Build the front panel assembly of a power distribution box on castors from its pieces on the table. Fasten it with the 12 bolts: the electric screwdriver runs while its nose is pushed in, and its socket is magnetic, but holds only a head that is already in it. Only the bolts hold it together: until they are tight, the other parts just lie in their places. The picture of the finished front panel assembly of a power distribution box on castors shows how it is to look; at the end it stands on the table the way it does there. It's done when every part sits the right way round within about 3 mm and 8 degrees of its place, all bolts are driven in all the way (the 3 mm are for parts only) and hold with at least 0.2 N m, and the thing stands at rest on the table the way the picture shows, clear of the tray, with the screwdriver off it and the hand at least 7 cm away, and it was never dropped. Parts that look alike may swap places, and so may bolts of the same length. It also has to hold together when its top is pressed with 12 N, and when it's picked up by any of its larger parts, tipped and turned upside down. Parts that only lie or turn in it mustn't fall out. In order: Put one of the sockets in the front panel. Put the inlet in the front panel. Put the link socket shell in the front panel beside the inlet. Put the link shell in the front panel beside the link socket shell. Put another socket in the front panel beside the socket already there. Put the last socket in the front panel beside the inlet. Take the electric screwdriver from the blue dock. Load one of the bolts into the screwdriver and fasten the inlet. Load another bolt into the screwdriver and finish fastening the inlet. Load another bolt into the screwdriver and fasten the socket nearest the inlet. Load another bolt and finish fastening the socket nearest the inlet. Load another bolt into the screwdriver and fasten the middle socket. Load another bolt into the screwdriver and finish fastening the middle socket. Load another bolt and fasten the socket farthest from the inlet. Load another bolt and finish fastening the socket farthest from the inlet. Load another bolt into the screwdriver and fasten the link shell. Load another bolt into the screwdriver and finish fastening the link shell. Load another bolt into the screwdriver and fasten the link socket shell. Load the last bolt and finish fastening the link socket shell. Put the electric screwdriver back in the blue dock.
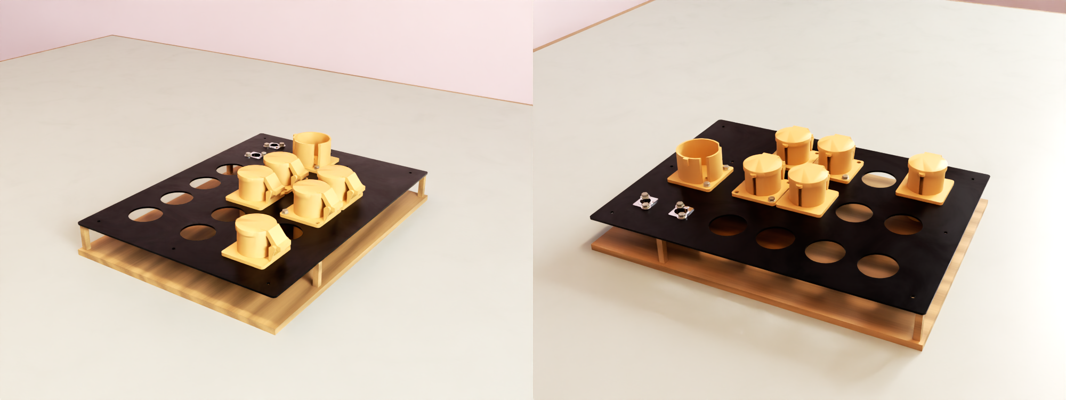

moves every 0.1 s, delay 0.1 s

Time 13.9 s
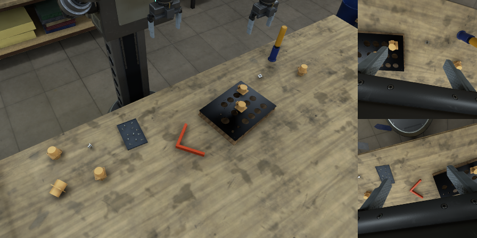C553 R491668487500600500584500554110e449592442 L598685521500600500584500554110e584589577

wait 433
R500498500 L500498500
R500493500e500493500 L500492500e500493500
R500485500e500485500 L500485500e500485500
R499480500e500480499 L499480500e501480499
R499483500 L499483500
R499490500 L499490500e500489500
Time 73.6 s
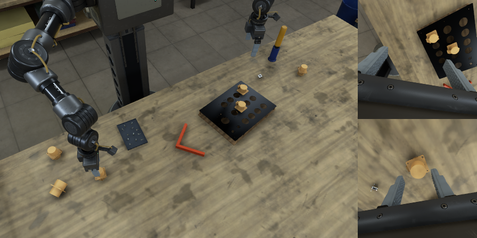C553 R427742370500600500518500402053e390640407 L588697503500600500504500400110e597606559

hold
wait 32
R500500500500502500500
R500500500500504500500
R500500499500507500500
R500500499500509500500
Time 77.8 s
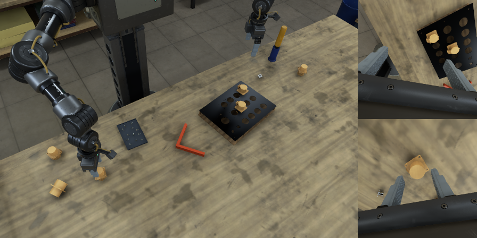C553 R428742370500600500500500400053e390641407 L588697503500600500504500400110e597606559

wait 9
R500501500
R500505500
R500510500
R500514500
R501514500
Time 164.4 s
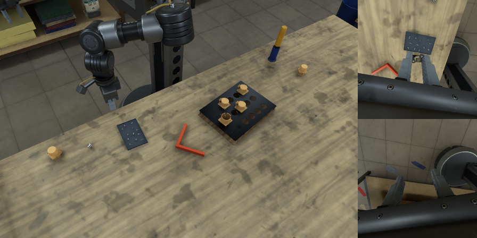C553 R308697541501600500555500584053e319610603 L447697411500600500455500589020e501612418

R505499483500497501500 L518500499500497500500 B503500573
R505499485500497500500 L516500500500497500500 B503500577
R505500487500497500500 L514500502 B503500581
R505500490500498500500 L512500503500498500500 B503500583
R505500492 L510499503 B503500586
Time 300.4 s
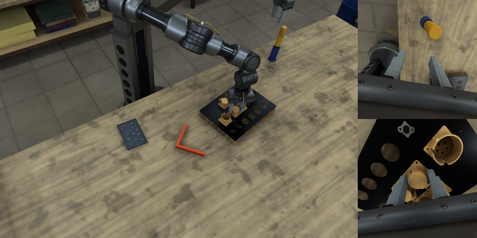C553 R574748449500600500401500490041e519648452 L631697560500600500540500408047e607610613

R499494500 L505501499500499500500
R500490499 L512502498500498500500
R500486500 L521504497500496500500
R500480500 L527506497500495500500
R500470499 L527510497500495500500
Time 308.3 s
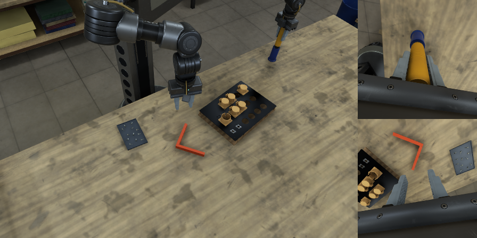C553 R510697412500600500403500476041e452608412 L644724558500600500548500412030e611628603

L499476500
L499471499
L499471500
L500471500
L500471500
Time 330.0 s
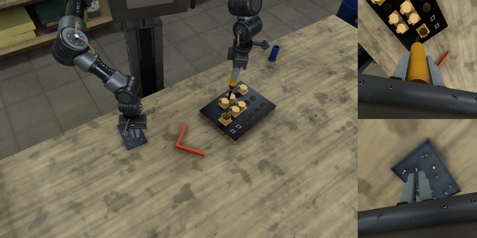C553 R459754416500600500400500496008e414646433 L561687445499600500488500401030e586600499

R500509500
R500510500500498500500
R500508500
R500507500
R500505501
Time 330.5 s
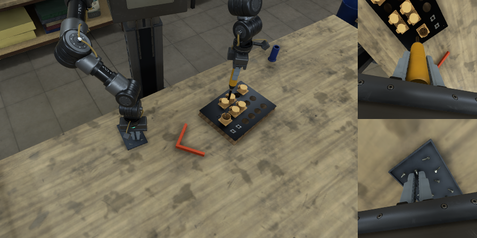C553 R459759416500600500400500494008e415649434 L561687445499600500488500401030e586600499

R499504501
R499503500
hold
hold
hold
hold
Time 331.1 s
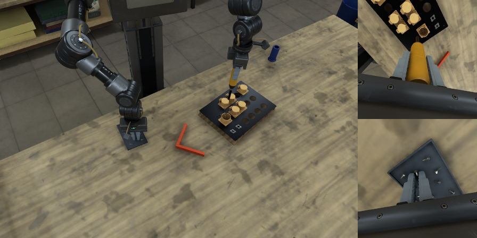C553 R459760417500600500400500494008e416650434 L561687445499600500488500401030e586600499

hold
R499502500500500500492
hold
hold
R500502500
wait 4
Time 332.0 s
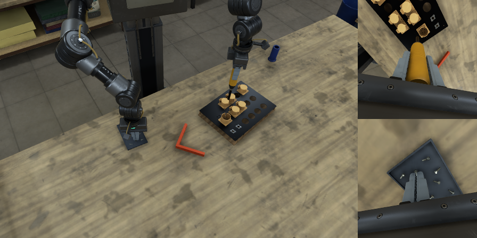C553 R459760417500600500400500494001e416650434 L561687445500600500488500401030e585600499

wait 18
R500497500
R500491500
R502480500499499499500
R504473502498498498500
R511474504494495495500
R518480506491492493500e487492498
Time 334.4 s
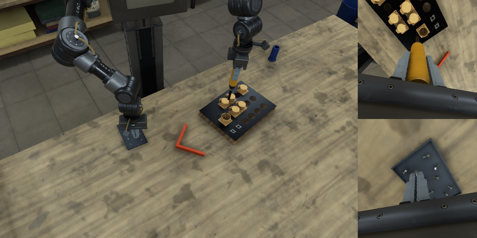C553 R460753416501600498400501492001e413645433 L561687445499600500488500401030e586600499

R523488506488490491500
R526493507488489489500
R527495507487488488500
R527496508487488489500
R526495509487489489500
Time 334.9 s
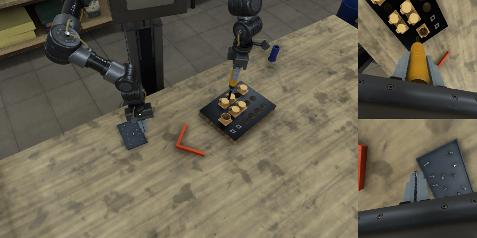C553 R471747419518597481404513474001e408644433 L561687445499600500488500401030e585601500

R526495509487489489500
R526495509487488489500
R526495508487488489500
R525495509487488488500e493513502
R526495509487488488500
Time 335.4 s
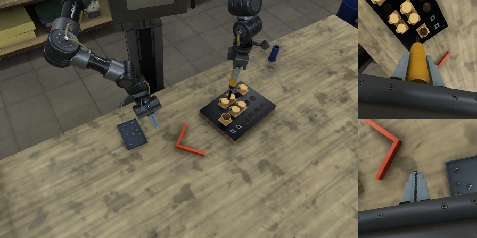C553 R484745423539586466414521452001e406648433 L561687445499600500488500401030e585601500

R526494510487488489500
R527494511487488489500e488531507
R526494510487489488500
R525494509487489488500e490535510
R525494510486488488500e493534510
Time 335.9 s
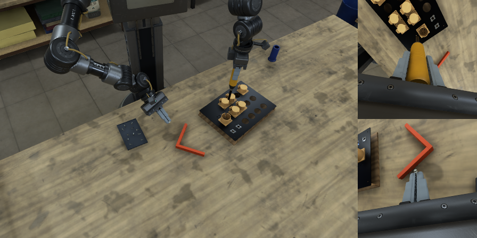C553 R497742428561568459430522432001e402659435 L561687445499600500488500401030e585600499

R525493511486488488500
R525493511486488488500
R526492511486488488500e506527511
R526493512486488489500e504531514
R525493513487488489500
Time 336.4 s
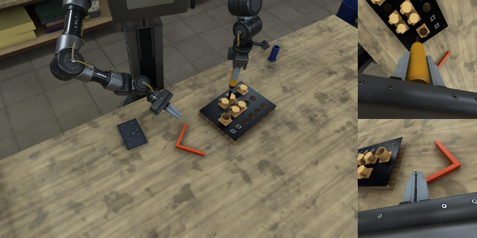C553 R510739432580545460449515415001e403673440 L561687445499600500488500401030e585600499

R524493512487489489500
R523493511487489489500
R519495510489490491500
R513496508492493493500
R507498505496496496500
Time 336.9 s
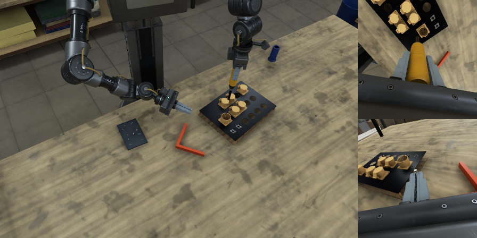C553 R521736438592522469468503405001e408684445 L561687445499600500488500401030e585600499

hold
R501499500
hold
hold
hold
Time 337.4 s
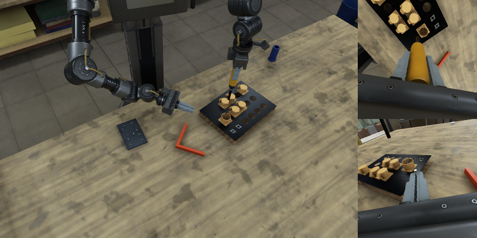C553 R524735439594518472471500404001e409685446 L561687445499600500488500401030e585600499

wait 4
L498499500
L493499499
L485499498
L474500496
L463501495
L454502493e472499482
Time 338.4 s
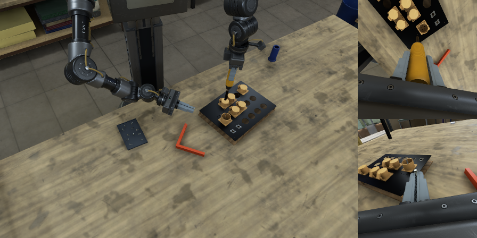C553 R524735439594518472471500404001e409685446 L555687444500600500488500401030e583601497

L449502492
L448501492
L451501493500500500500
L458501494
L467501496
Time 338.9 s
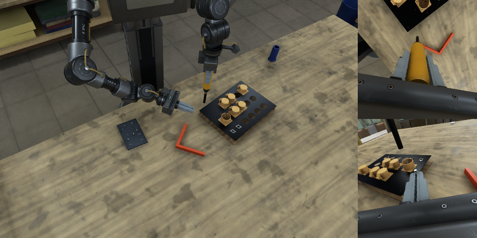C553 R523735439594518472471500404001e409685446 L531688441500600500488500401030e568601488

L478500497
L488499498
L495499500
hold
hold
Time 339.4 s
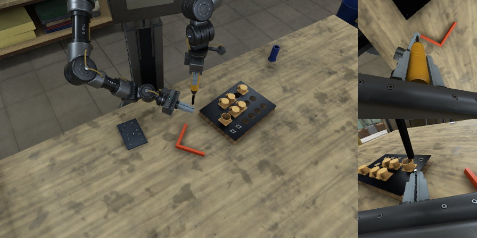C553 R523735439594518472471500404001e409685446 L521689439500600500488500401030e560603485

L500499500
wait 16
L501501500
L502505500
L503510500
L504513500
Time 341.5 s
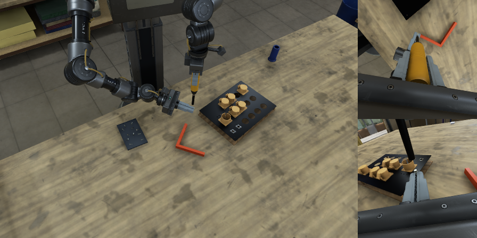C553 R523735439594518472471500404001e409685446 L521690439500600500488500401030e560603484

L504511500
L503508500
L501504501
L499503501
L499502500
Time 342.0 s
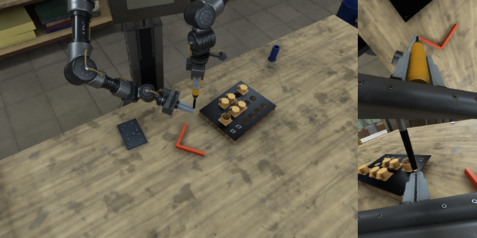C553 R523735439594518472471500404001e409685446 L523695439500600500488500401030e562607484

L500502500
L500502500
L500504501
L499505501
L500506501e499501499
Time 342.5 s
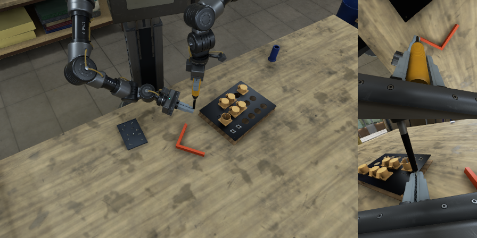C553 R523736439594519472471500404001e409685446 L523696439500600500488500401030e561608483

L500506500
hold
L500501501
L500498501
L500497501
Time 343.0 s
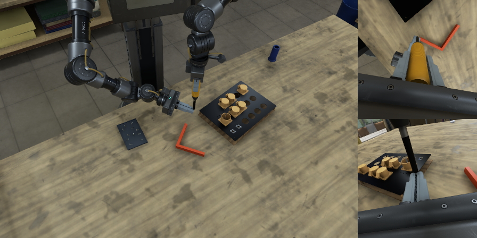C553 R523736439594519472471500404001e410685446 L523698439500600500488500401030e561608483

L500498501
hold
hold
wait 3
R500499500500500499500
hold
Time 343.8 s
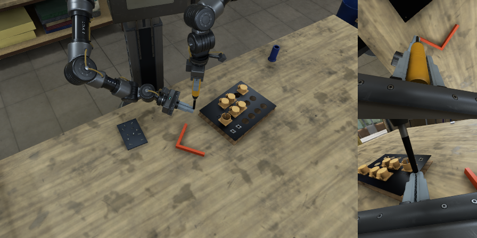C553 R523735439594518472471500404001e409685446 L523697439500600500488500401030e561607483

hold
hold
R500500501499500500514
R500500501499500500508
R500500501500500500500
hold
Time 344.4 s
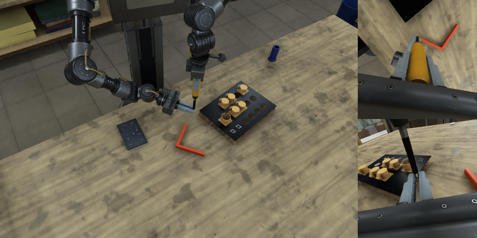C553 R524735439594518471471500404015e410685446 L523697439500600500488500401030e561607483

hold
hold
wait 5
L500497500
R500499500 L500495500
L500492500
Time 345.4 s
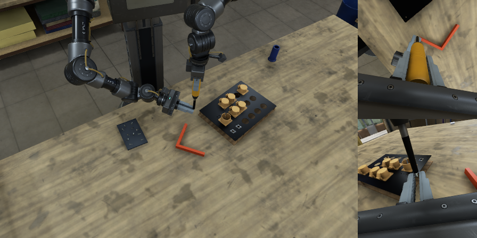C553 R524735439594518472471500404009e410685446 L523697439500600500488500401030e561607483

L500491501
L500491501
L499492501
L499494500
hold
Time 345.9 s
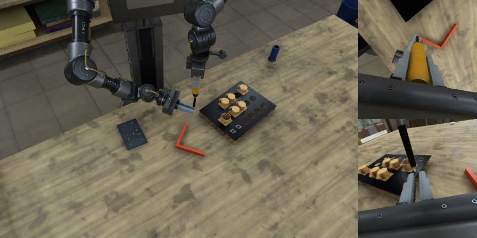C553 R524735439594518472471500404009e409685446 L523693439500600500488500401030e561605484

hold
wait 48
R496499501 L503498501
R491498502 L508498501
R484498503504501500500 L518498500
R479499503510502501500 L529499499
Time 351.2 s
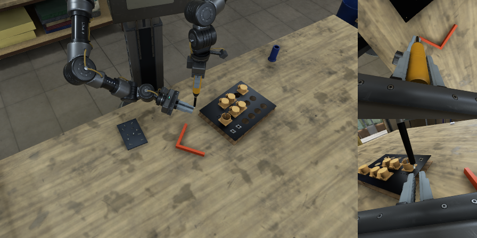C553 R522735439594518472471500404009e408685446 L524693439500600500488500401030e562604484

R477501501517504503500e479487494 L540501499
R477503498524505504500 L548506500
R479505497529506504500 L552509500
R480506496530507504500 L551510500
R480505496530507504500e483481492 L550509500e522504512
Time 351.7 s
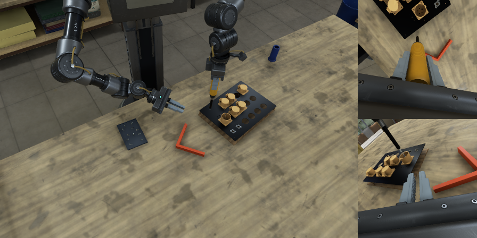C553 R511736439591530473464528411009e398679443 L544695438499600500488500401030e574606489

R479505496529507504500 L549509501
R479505497529508505500 L542511501
R480505497529509505500 L531514501
R480504496529510505500 L518515501
R479505495528512505500e489483496 L507513500
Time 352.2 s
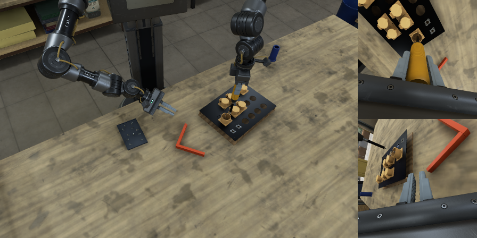C553 R501738438586548481451564441009e389671441 L566701438499600500488500401030e583610494

R479504496527514505500 L501508500
R479504497526515506500
R480504497525516507500
R479504496525517507500 L500499501
R479505496524518508500
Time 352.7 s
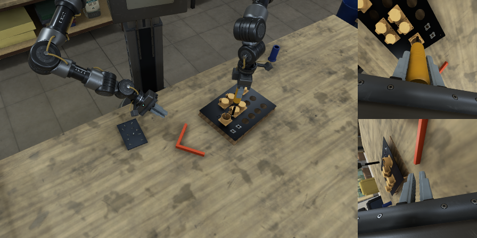C553 R491741436577562487436576488009e383664440 L568705438500600500488500401030e584613493

R479505495523519509500
R480504495522519509500e501485496
R480504496521520509500
R480503496520522509500
R480504497519523510500
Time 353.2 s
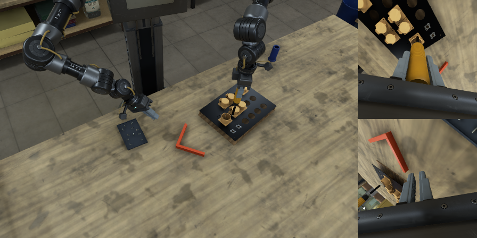C553 R481743433564576491432562539009e381658439 L568705438500600500488500401030e584613493

R479503496517523509500
R479504496517524509500
R479504496515525509500
R479504496514526509500e505492497
R479504496513526509500
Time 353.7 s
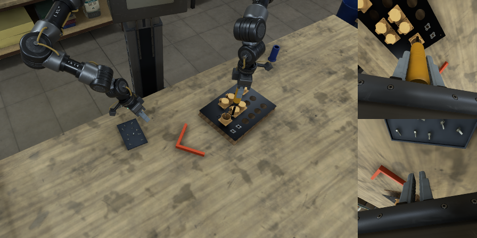C553 R471745432549587493449535579009e381655438 L568705438500600500488500401030e584613493

R480503495512527509500
R480503495511528510500
R480503495509528510500
R480503495508528510500
R480502496507528510500
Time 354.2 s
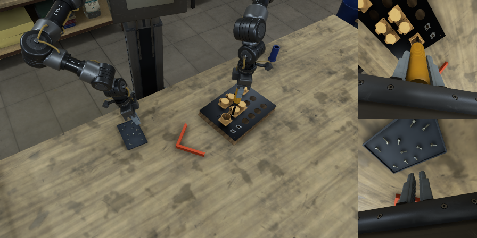C553 R460747430531595492488512599009e384652437 L568705438500600500488500401030e584613493

R480502496507528510500e511495497
R480503497507529510500
R480504497507528510500
R481504498507527510500
R483506498506525509500
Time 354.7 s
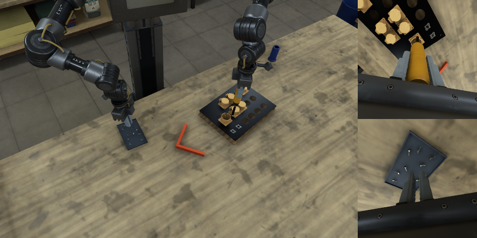C553 R450748428512599494535501594009e388651436 L568705438500600500488500401030e584613493

R485509498505522508500
R489513499503515505500
R495514500e507506500
R499511501
R500505500500500500500
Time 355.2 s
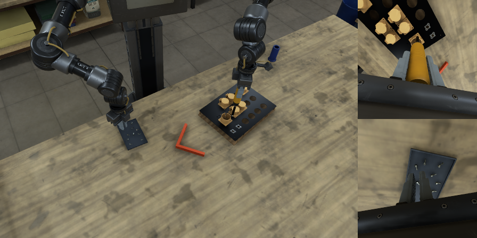C553 R444753427500600500562500579009e392654435 L568705438500600500488500401030e584613493

hold
hold
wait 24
L501501500
L502504499
L502509499
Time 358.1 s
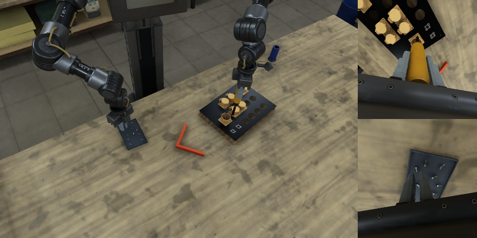C553 R444755427500600500562500579009e392654435 L568706438500600500488500401030e584613493

L500513500
L499513500
L498510500
L498506500
L498504501
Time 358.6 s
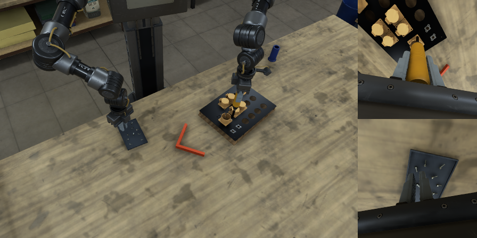C553 R444755427500600500562500579009e392654435 L568712438500600500488500401030e584617492

hold
hold
L500499500
L500500500
hold
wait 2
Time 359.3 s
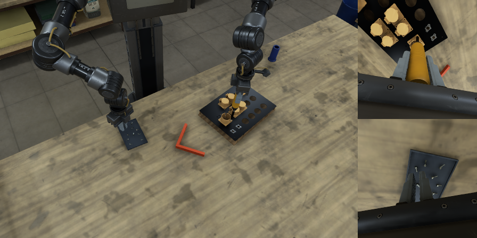C553 R444755427500600500562500579009e392654435 L568713438500600500488500401030e584618492

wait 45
R500502500 L500500501
R500506500500501500500 L500501502
R500509500500502500500 L500502502
R500510500
R500508499500501500500 L500500500
R500506500 L500500500
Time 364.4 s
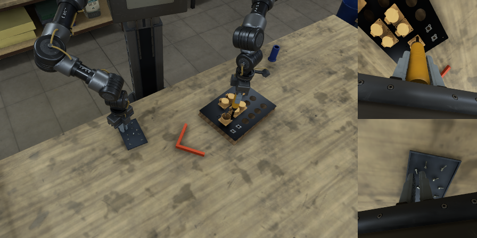C553 R444758427500600500563500577009e393656436 L568714438500600500488500401030e585618492

R500504500
R500504501
hold
R500502501
hold
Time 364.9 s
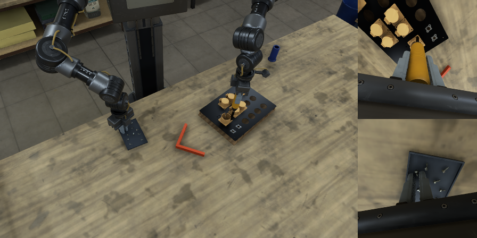C553 R444760427500600500564500577009e393658436 L568714438500600500488500401030e585619492

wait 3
R500502501500500500491 L499499500
L499501500
L499502500
R499502500 L500503500
L500504499
hold
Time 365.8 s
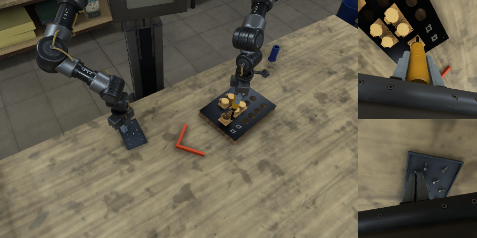C553 R445760427500600500564500577001e394658436 L567715438500600500488500401030e584619492

hold
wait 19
R499500500 L500503500
R499495500 L500505500
R500487500 L500506500
R502478499499499500500
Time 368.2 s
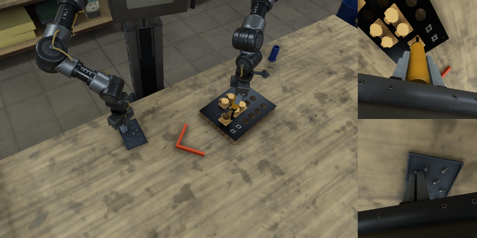C553 R444759427500600500564500577001e393658436 L567715438500600500488500401030e584619492

R505475500499495498500 L501505501
R510478500497487496500
R514484501495481494500 L500506500
R519491502493476492500
R520495502492474491500e490497501
